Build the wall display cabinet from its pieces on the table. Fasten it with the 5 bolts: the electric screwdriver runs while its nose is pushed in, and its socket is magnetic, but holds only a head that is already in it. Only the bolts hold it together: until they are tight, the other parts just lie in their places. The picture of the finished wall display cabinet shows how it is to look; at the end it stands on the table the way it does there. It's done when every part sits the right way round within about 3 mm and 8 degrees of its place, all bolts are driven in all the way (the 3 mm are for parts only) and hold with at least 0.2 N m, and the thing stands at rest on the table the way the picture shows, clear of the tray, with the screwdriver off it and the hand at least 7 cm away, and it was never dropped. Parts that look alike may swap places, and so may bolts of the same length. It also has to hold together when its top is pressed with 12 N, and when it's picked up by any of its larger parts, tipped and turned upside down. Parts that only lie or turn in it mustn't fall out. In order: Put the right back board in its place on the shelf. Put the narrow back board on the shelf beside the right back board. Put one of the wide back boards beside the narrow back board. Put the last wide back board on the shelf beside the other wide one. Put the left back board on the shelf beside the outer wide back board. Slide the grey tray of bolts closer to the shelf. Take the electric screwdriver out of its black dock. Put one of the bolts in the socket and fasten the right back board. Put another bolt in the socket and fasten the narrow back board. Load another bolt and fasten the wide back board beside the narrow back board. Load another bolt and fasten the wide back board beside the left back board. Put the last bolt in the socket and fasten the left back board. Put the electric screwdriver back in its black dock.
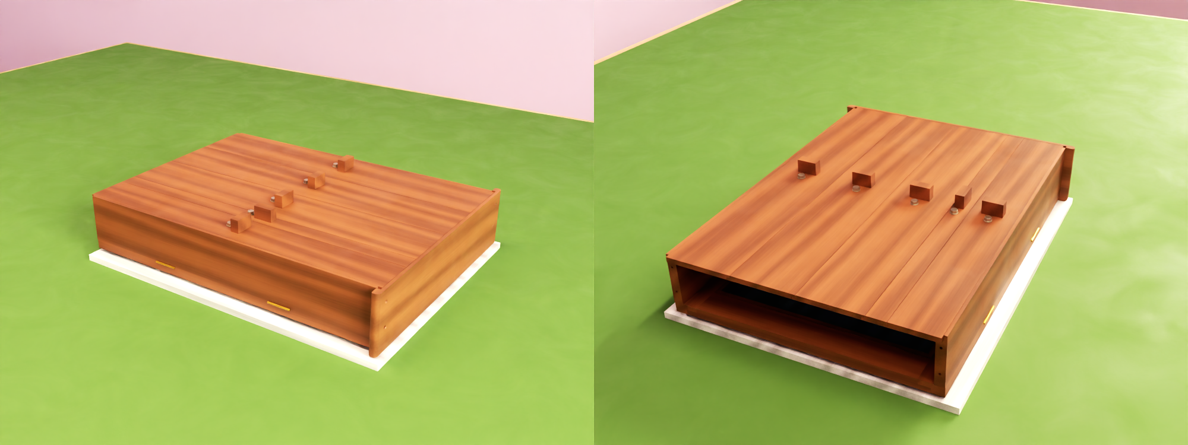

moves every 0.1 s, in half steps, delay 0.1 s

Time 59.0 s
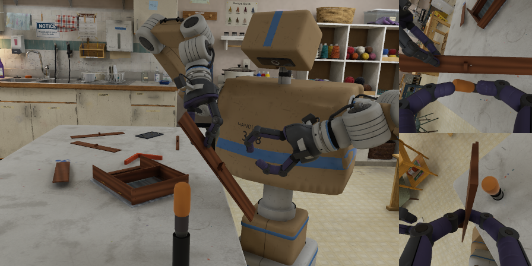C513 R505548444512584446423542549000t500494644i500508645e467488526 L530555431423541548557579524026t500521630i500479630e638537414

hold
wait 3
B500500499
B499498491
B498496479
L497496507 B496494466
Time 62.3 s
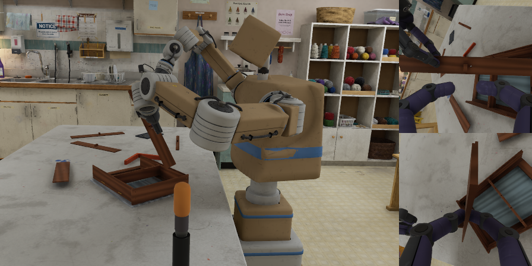C513 R456548563462583460497543590000t500494644i500508645e502488642 L460555536496541591552579467026t500521630i500479630e507537437

B500484427
B500486434
B501488442
B501489451
B501492462
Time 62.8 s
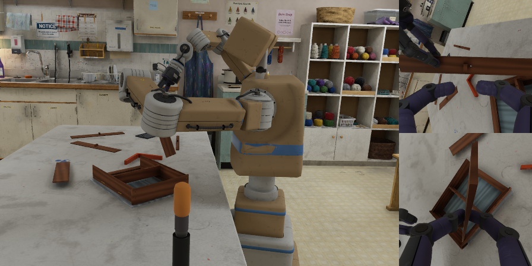C513 R461548598453583470520543588000t500494644i500508645e525488662 L458555571519541589542579454026t500521630i500479630e477537463

B500495477
B500497489
hold
hold
hold
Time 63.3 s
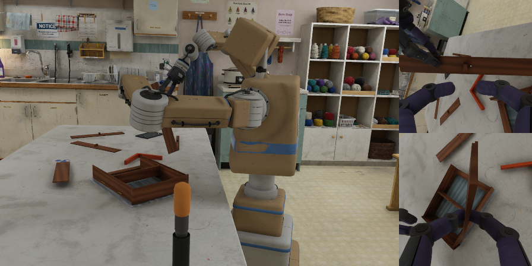C513 R464548609451583474527543586000t500494644i500508645e533488668 L458555582526541587538579451026t500521630i500479630e470537472

hold
Rt500522487
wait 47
Ri500462472
hold
hold
hold
hold
hold
hold
hold
hold
hold
hold
hold
hold
hold
hold
L507506521500504502500
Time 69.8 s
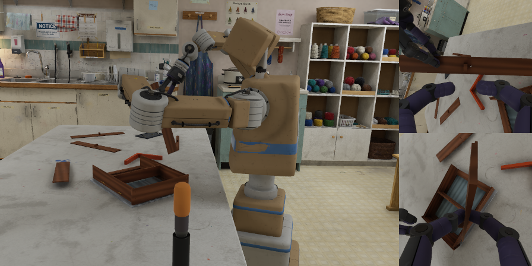C513 R463548608451583474527542586000t500494644i500508645e533488667 L458555581526541587538579451026t500521630i500479630e470537472

L512520549503508504500
L511528561503508504500
L513528559503508504500
L516522548502506502500
L514514540502504502500
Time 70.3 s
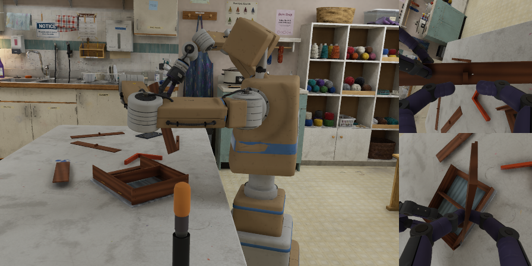C513 R463548609451583474527542586000t500494644i500508645e533488667 L461561594531540586533580450026t500521630i500479630e466539482

L513510532
L510510527
L506506515
hold
hold
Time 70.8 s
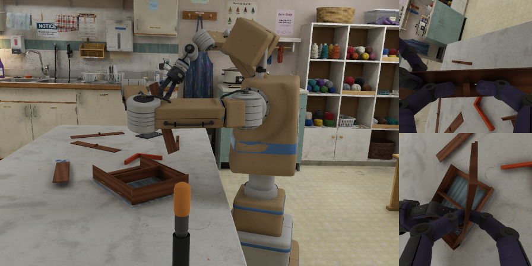C513 R463548609451583474527543586000t500494644i500508645e533488667 L463564600532540586532581450026t500521630i500479630e464542489

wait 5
Lt500495500i500505500
hold
Li500505500
Lt500497500i500505500
Li500505500
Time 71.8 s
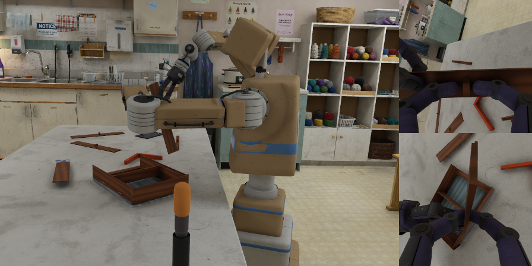C513 R463548608451583474527543586000t500494644i500508645e533488667 L463564600532540586532581451017t500517630i500484630e464542488

Lt500497500i500505500
Lt500497500i500505500
Lt500496500i500505500
Lt500496500i500505500
Lt500500499i500501499
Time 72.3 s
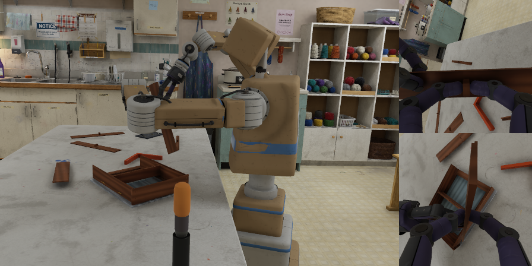C513 R463548608451583474527543586000t500494644i500508645e533488667 L463564600532540586532581451007t500513630i500490631e464542488

Lt500495496i500510493
Lt500488491i500519485
Lt500484489i500524481
Li500523482
Lt500484490i500524482
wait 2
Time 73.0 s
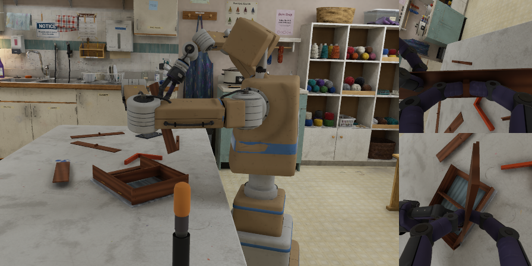C513 R463548608451583474527543586000t500494644i500508645e533488667 L463564600532540586532581451003t500511629i500492630e464542488

Lt500485489i500525481
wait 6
Ri500463473
Rt500511495i500480490
Rt500499500i500500501
Rt500498500i500502500
Rt500496500i500504500
Rt500488500i500510499
Rt500487501i500512500
Rt500491501i500508501
hold
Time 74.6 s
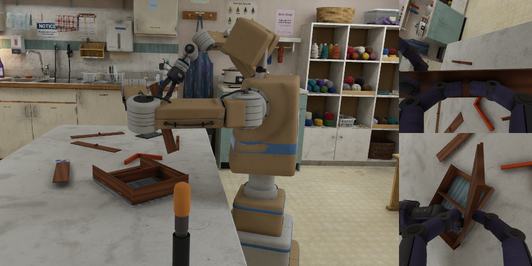C513 R463548608451583474527543586019t500482645i500517646e533488667 L463564600532540586532581451003t500511629i500492630e464542488

hold
hold
hold
hold
hold
hold
hold
hold
hold
hold
hold
hold
hold
Li500525480
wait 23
R506492501
R510482502 L504498499
R517472507
R522464511 Lt500485490
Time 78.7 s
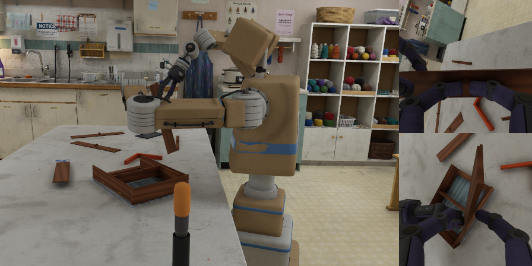C513 R464546609451583474527543586026t500479646i500521647e534487668 L463564600532540586532581451003t500511629i500492630e464542488

R526464514
R529470516502500498500
R529482520501502496500
R530494524503504493500 L500496498
R531512532504504489500 L501498496500504502500
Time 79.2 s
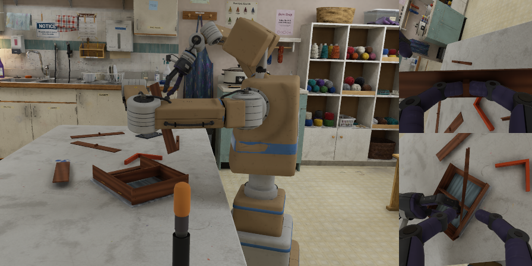C513 R471539613452584475529542586026t500479646i500521647e540485671 L463564600532540586532581451002t500511629i500492630e464542488

R532528538504504487500 L503498493501508506500
R535538543506506485500 L504498485500516512500
R537544545505508483500 L502500475501526518500
R537548545507508483500 L503502465502534524500
R535550545507508483500 L502502461500542528500
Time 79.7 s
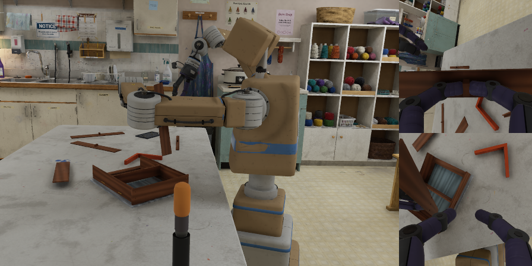C513 R480548624462591481538534586026t500479646i500521647e543486676 L463565596540543581516584448002t500511629i500492630e464539488

R535550545507508483500 L500502460501544530500
R535554545507508481500e498512514 L500502458501548532500
R535554543507508483500 L501504457501546530500
R537552545507508483500 L503502453501546530500
R540552547505508483500 L503502453499546533500
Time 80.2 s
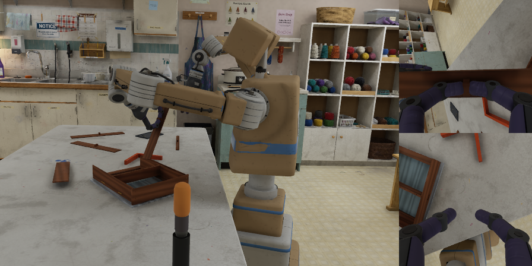C513 R488562636476596490549521585026t500479646i500521647e543490681 L462566585556555562472583452002t500511629i500492630e465526494

R540554550505508483500 L503502455499548533500
R538552551507508483500 L502506459499548533500
R536548547507508483500 L496510462501548532500
R535548543507508483500 L487514466501548532500
R535550545507506483500 L481518469499546533500
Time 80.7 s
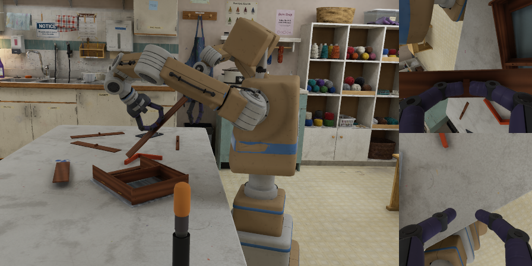C513 R498576649491599496557509582026t500479646i500521647e543496687 L461569574559571539433569474002t500511629i500493630e469510503

R530544538506506485500 L477522471499546533500
R522528525505504491500e494510503 L477522471501546532500
R514514512503502495500 L477522469501548534500
L479520469501546532500
L477518471501546532500
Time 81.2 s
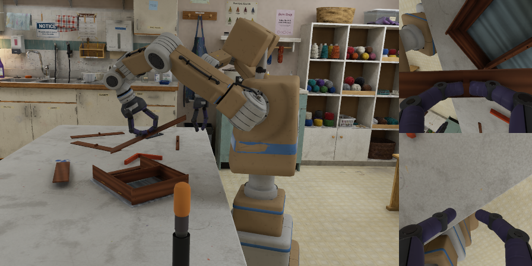C513 R504585656500600500561500580026t500479646i500521647e542500690 L455575566547587517412546509002t500511629i500493630e475501515

L474518474501546532500
L472520476501546532500
L470522478501546532500
L468524479501546532500
L468524479501546532500
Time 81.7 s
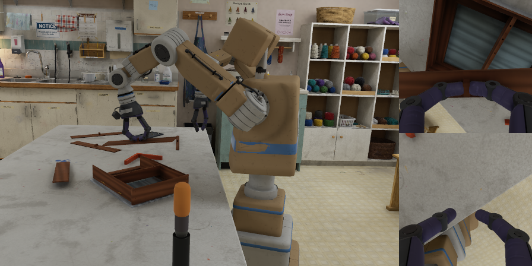C513 R504585656500600500561500580026t500479646i500521647e542500690 L447581560525597503414520547002t500511629i500493630e480497520

L469524481501542530500e495502495
L467526485500536526500
L465530483501528520500e482520491
L463532483502518514500
L461532482501510508500e473538496
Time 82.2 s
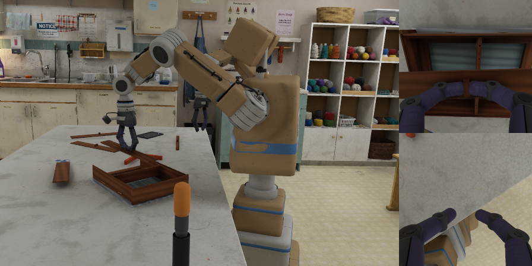C513 R504585656500600500561500580026t500479646i500521647e542500690 L437589556503600499431502573001t500511629i500493630e478498518

L465534483
L474540486e472548500
L482544489
L491538491e480540499
L497526496
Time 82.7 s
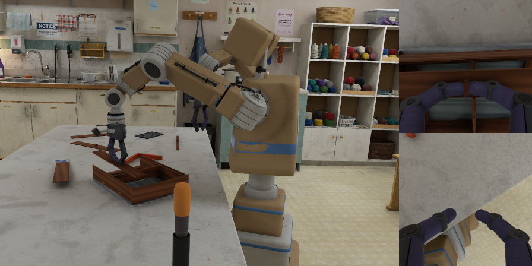C513 R503585656500600500561500580026t500479646i500521647e542500690 L429600552501600500434501575001t500511629i500493630e472508517

L502514498
L502508500e492518501
L504504499
L504502497
L504500497
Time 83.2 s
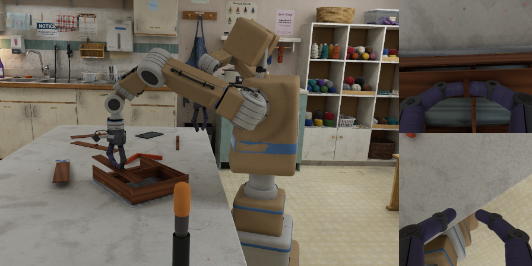C513 R504585656500600500561500580026t500479646i500521647e542500690 L429604552500600500433501575001t500511629i500493630e469512516

hold
hold
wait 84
L502500500498500502500e495514505
L502508500496500501500
L504514499494500501500
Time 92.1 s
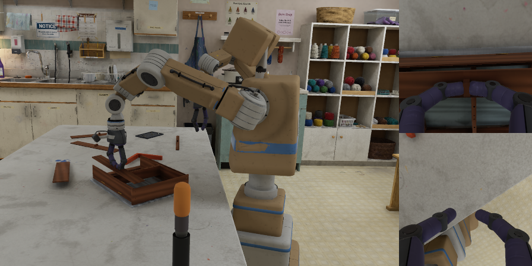C513 R504585656500600500561500580026t500479646i500521647e542500690 L429604552500600499433501575001t500511629i500493630e469513516

L506516501492500501500
L507514503494500501500e497522521
L504512501
L502508500
hold
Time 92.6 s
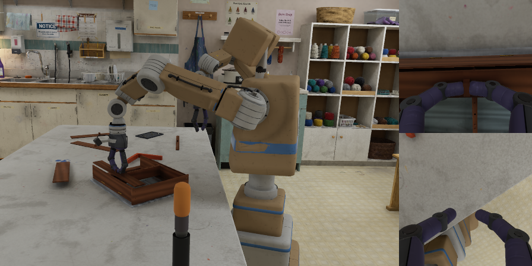C513 R504585656500600500561500580026t500479646i500521647e542500690 L429609553500600494433504575001t500511629i500493630e468517520

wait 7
L504498497t500488493i500520486
Lt500492495i500515490
L502500498t500494496i500512492
L502500498t500495498i500510494
L504500497t500496498i500508495
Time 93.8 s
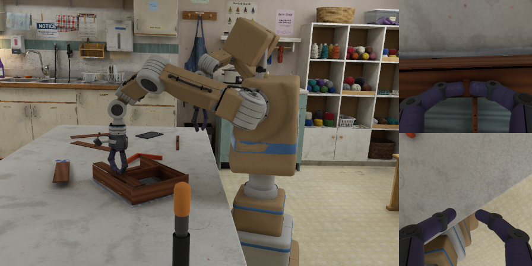C513 R504585656500600500561500580026t500479646i500521647e542500690 L429609553500600495433504575002t500511629i500493630e468518520

L504500497t500496498i500507496
L504502497t500497498i500506496
Li500505497
L503500495t500497499
L503500493t500498499i500505497
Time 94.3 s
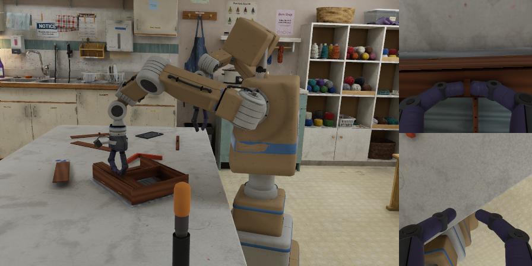C513 R504585656500600500561500580026t500479646i500521647e542500690 L430610553500600495433504575003t500512630i500492630e468518520

hold
L503500495i500504498
hold
L501500496
hold
L501500494
Lt500498500
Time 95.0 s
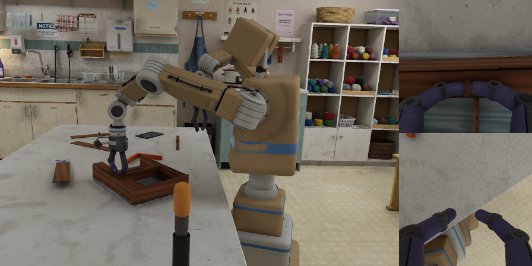C513 R504585656500600500561500580026t500479646i500521647e542500690 L430610552500600495433504575004t500512629i500492630e468518519

hold
L501498496i500503498
L499498496
L499500496t500497499
hold
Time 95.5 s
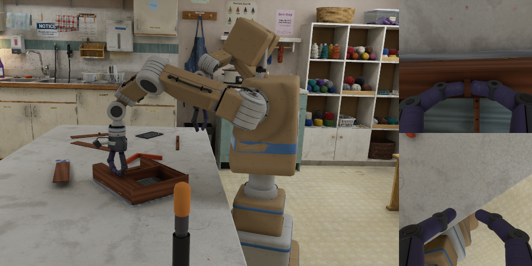C513 R504585656500600500561500580026t500479646i500521647e542500690 L429610552500600495433504575004t500513630i500492630e468518519

hold
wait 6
Le490532498
hold
L503500495500500500500
hold
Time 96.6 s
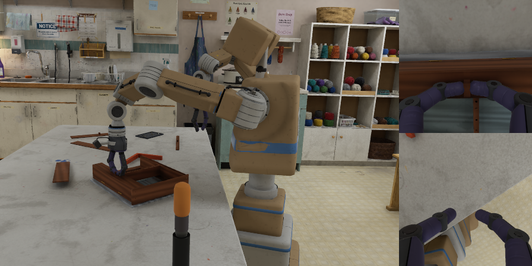C513 R504585656500600500561500580026t500479646i500521647e542500690 L429611552500600495433504574004t500512630i500492630e466522518

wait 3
Lt500499499i500502499
Lt500501500i500499500
Lt500502500i500498500
Lt500504500i500495500
L502496498t500511501i500487500
Lt500515501i500486501
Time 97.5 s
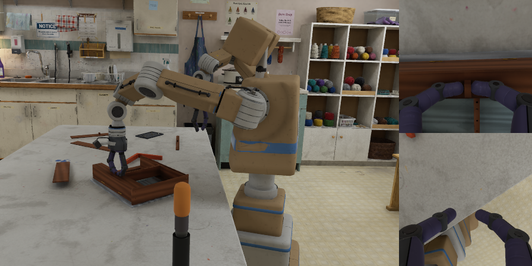C513 R504585656500600500561500580026t500479646i500521647e542500690 L429611552499600494434504575010t500516630i500489630e466522518

L502490498
L502482500
L502466500t500499500i500498500
L502450498t500496500
L502438498
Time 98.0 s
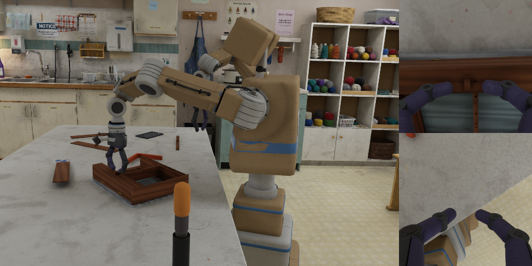C513 R503585656500600500561500580026t500479646i500521647e542500690 L429606552499600494434504575035t500528631i500476631e467520518

L502436498
L502452500
L504478497
hold
hold
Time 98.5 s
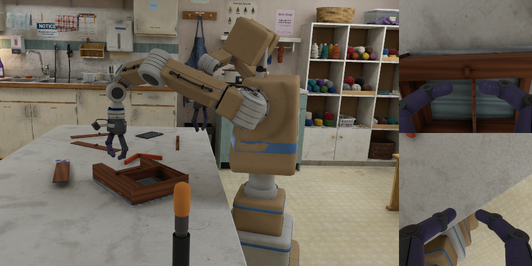C513 R504585656500600500561500580026t500479646i500521647e542500690 L428595552499600495434504575032t500525631i500476631e470513519

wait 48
Rt500497501i500502501
Rt500484505i500515504
Rt500465505i500534504
Rt500457500i500545499
Rt500466496i500539496
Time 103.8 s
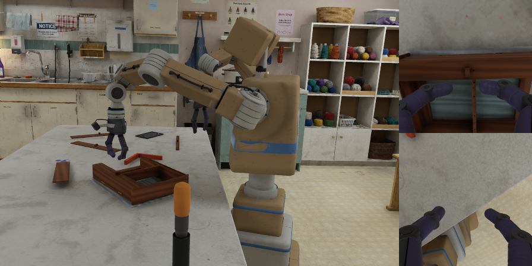C513 R504585656500600500561500580072t500454652i500543652e542500690 L428595552499600494434504575032t500525631i500476631e470513519

Rt500479495i500523495
Rt500489497
hold
Rt500498499
Rt500501500
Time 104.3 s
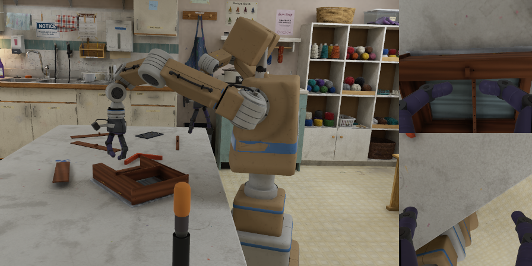C513 R504585656500600500561500580126t500424646i500574647e542500690 L428595552499600494434504575032t500525631i500476631e470513519

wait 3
R502494500 L506496497
R502486500e493508507 L506488497
R502472500e490506512 L504474497
R502460498e488492512 L504460497e502470512
R502450498e487478508 L504448497e502460512
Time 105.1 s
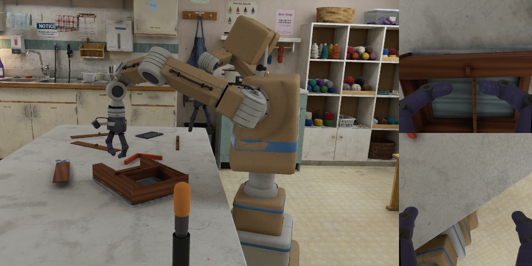C513 R504582656500600500561500580126t500425646i500574646e541500692 L429592552499600494434504575032t500525631i500476631e470510519

R502442498e487468506 L504442497e502452512
R502434498e489460506 L504436497e502444512
R502430498e487452506 L504430499e502438512
R504430497e486444504 L504428497e498438512
R502430498e486434504 L502430498e494438511
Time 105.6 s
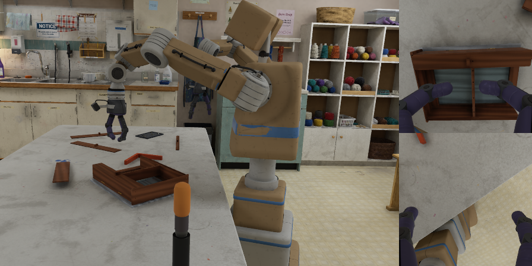C513 R503567656500600500561500580126t500425646i500574646e541492693 L429576552499600495434503575032t500525631i500476631e472496520

R502434498e485430506 L502436498e492438511
R502442500e483434509 L504444497e487444510
R502450500e481442511 L504452497e483452509
R502460498e479450511 L502460498e481460507
R504474497e479464511 L502474498e481474507
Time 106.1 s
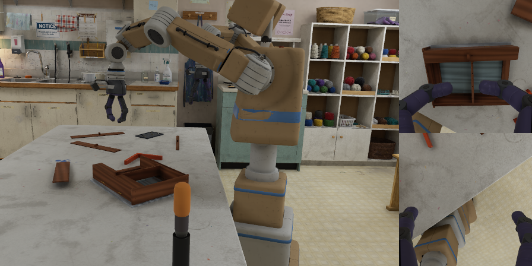C513 R503551656500600500561500580126t500425646i500574646e541477692 L429561552499600495434503575032t500525631i500476631e474482521

Re481478511 Le483488507
R502494498
hold
hold
hold
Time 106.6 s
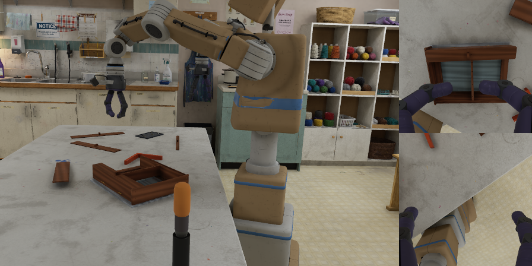C513 R503548656500600500561500580126t500425646i500574646e540473693 L429558552499600494434504575032t500525631i500476631e472478521

hold
hold
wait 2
B499497503
B497489513
R504498499 B493477529
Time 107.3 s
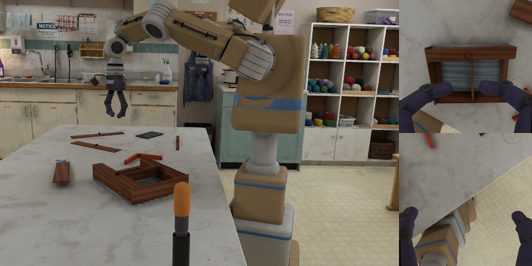C513 R503547656500600500560500580126t500425646i500574646e540473693 L429558552499600495433504574032t500525631i500476631e473478521

B490466543
B488457554
B487450562
B486448564
B486450561
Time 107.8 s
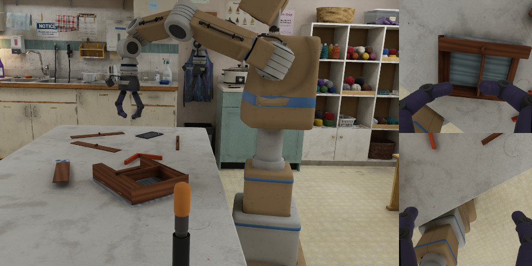C513 R500547662500600500547500588126t500425646i500574646e530473705 L443557547500600495422503563032t500525631i500476631e491478524

B488459552
B491467542
B494480525
B497491510
hold
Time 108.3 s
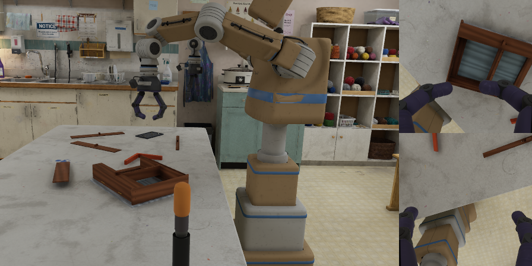C513 R495548669500600500531500595126t500425646i500574646e517473714 L458557546501600494413504549032t500525631i500476631e510478530

hold
hold
hold
hold
hold
